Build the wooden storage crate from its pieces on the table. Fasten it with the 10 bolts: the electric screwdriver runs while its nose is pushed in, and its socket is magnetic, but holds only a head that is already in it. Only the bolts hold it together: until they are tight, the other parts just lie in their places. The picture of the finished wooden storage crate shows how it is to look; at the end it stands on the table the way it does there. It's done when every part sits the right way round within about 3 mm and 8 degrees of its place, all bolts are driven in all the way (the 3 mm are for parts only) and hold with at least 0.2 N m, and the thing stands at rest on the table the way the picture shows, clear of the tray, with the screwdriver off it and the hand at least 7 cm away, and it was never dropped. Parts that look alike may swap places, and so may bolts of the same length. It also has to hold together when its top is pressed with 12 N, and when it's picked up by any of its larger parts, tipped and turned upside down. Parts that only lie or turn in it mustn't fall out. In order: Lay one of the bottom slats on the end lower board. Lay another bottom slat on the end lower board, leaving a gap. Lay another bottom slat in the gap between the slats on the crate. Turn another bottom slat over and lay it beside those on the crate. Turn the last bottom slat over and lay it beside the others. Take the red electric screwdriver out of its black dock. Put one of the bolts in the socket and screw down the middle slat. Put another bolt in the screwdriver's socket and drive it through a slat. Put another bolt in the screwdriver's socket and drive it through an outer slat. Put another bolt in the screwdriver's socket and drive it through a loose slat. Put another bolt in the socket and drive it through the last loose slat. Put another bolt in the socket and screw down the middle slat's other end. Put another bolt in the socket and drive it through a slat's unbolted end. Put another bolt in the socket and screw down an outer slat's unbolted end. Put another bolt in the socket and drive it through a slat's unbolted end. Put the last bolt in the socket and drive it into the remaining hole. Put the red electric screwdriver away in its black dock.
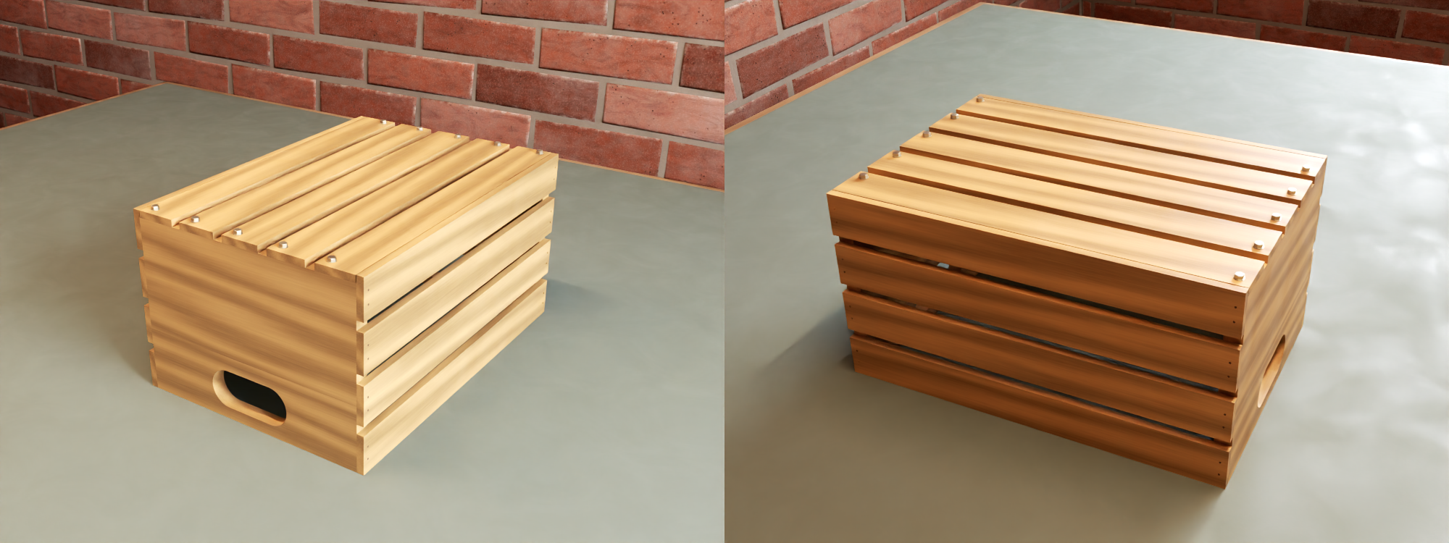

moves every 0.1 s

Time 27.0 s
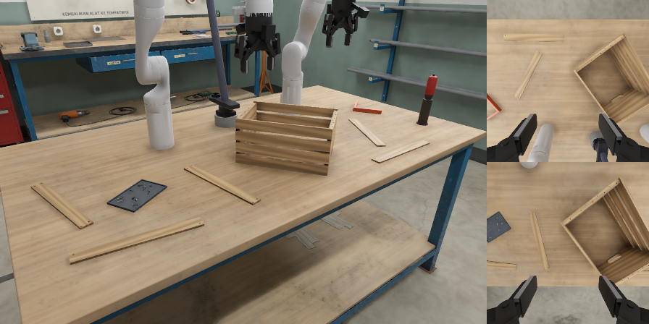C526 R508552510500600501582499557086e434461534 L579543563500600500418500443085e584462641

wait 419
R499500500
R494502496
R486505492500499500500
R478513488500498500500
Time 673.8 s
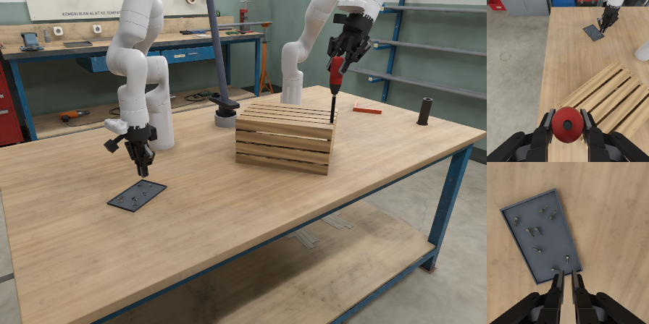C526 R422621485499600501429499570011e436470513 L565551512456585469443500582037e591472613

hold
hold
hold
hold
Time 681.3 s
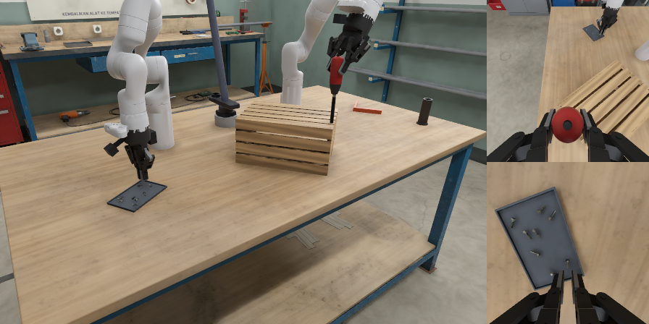C526 R421623484499600500429500570012e435471510 L565551512456585470443500582037e591472613

R501489501
R500493501
hold
hold
hold
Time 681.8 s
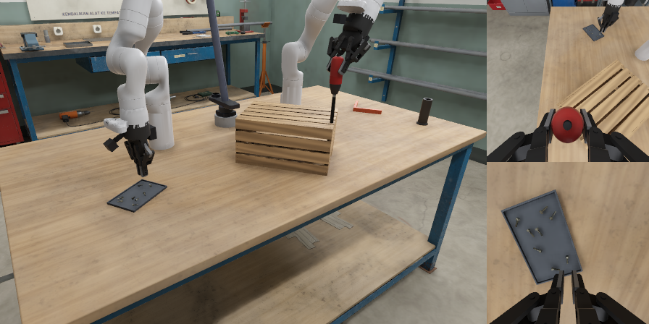C526 R421621485499600500429500570012e436470514 L565551512456585470443500582037e591472613

hold
hold
hold
hold
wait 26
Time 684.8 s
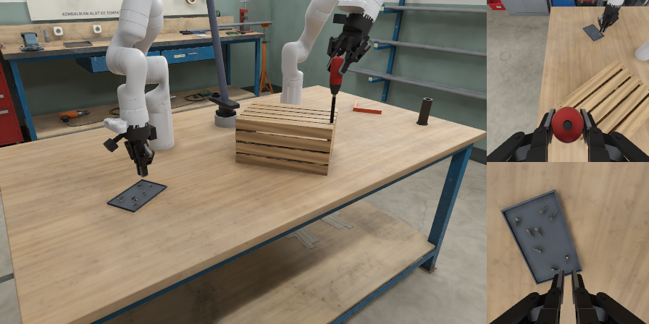C526 R421621485499600500429500570012e436470514 L565551512456585470443500582037e591472613

hold
hold
hold
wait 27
R501500500500493500500
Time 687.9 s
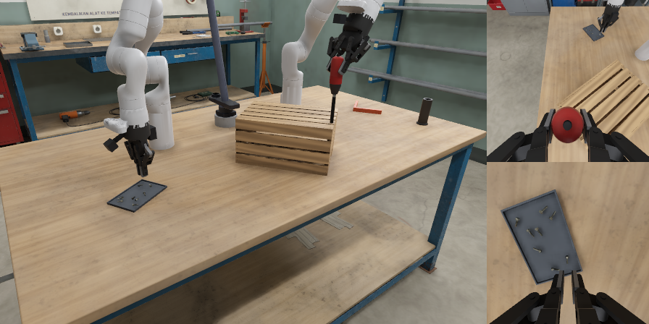C526 R421621485499600500428500569012e436470514 L565551512456585470443500582037e591472613

R503499500500477500500
R505499500500464500500
R505499500500463500500
R505500500500466500500
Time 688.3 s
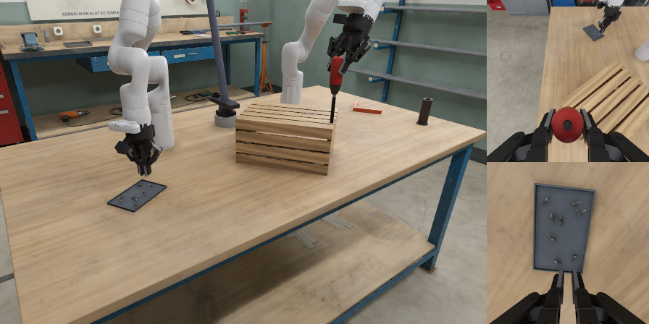C526 R423621485499600500404499528012e432469514 L565551512456585469443500582037e591472613

R504500499500468500500
R504500500500468500500
R504500500500468500500
R504501500500470500500
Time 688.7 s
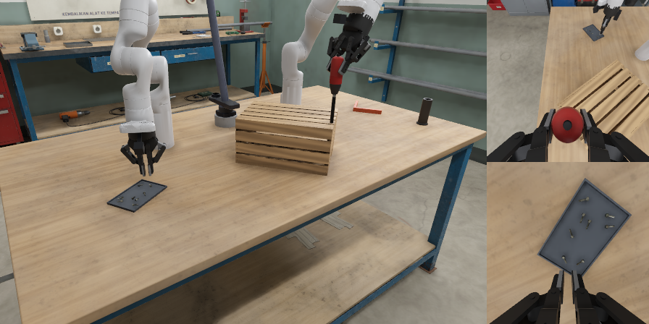C526 R425621484499600499402499480012e429468514 L565551512456585469443500582037e591472613

R503501500500481500500
R501501500
hold
hold
hold
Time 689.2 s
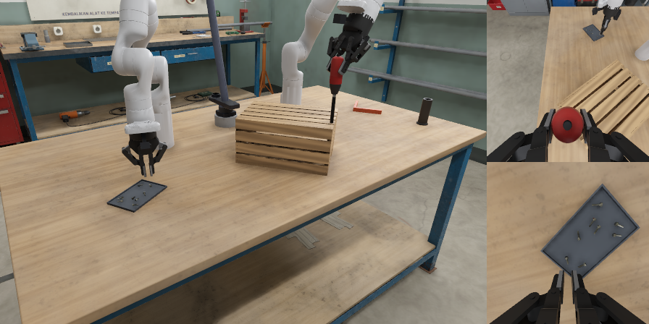C526 R426621484499600499405499470012e428469514 L565551512456585470443500582037e591472613

hold
hold
hold
hold
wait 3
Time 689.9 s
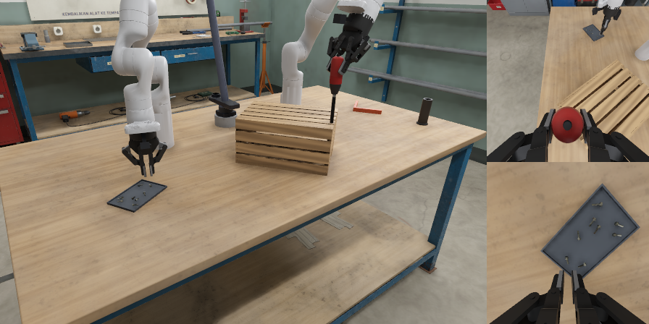C526 R426621484499600499405499470012e428469514 L565551512456585470443500582037e591472613

hold
hold
hold
hold
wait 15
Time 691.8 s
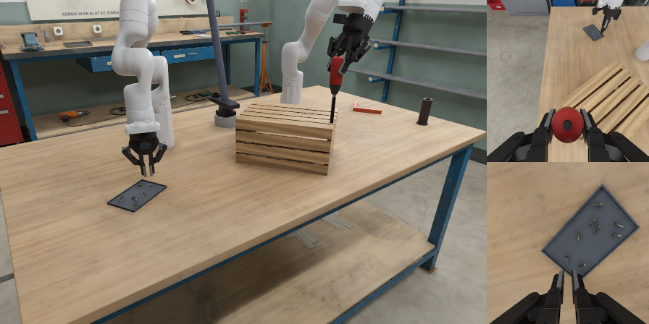C526 R426621484499600499405499470012e428469514 L565551512456585470443500582037e591472613

hold
hold
hold
hold
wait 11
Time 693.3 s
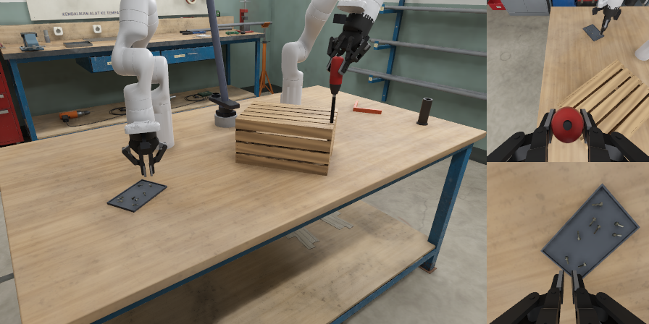C526 R426621484499600499405499470012e428469514 L565551512456585470443500582037e591472613

hold
hold
hold
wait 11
R500501499500500500504
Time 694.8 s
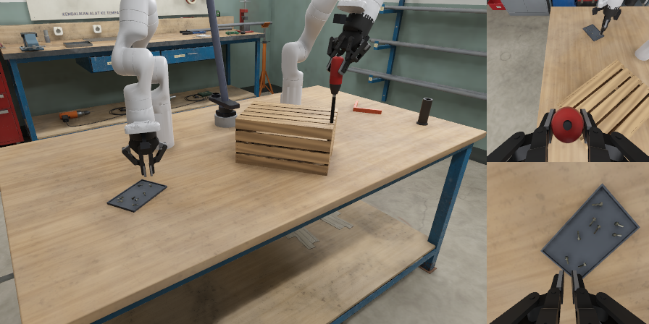C526 R426621484499600499405499470012e428469514 L565551512456585470443500582037e591472613

R501502498
R502503497
R502504496
R502504496
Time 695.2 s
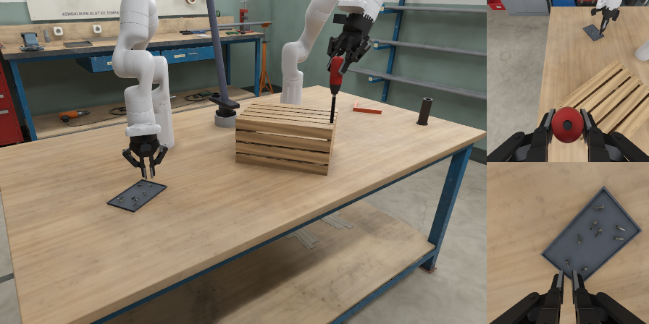C526 R426622483499600499405499470013e428469512 L565551512456585470443500582037e591472613

R502504496
R502503496
R502504496
R502504496
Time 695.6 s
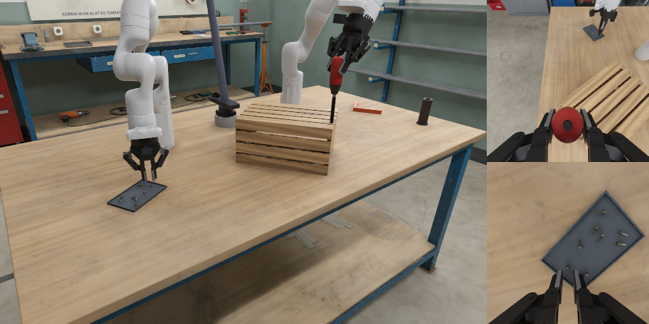C526 R427624481499600499405499470016e429471510 L565551512456585470443500582037e591472613

R501504496
R501504495
R501504495
R502504496
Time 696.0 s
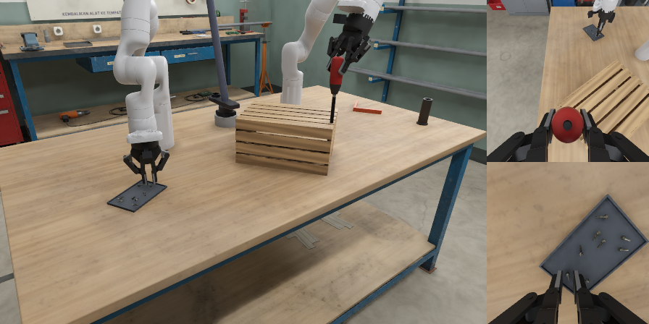C526 R428626480499600499405499470016e429472507 L565551512456585470443500582037e591472613

R502504496
R501504497
R500504499
R500505501
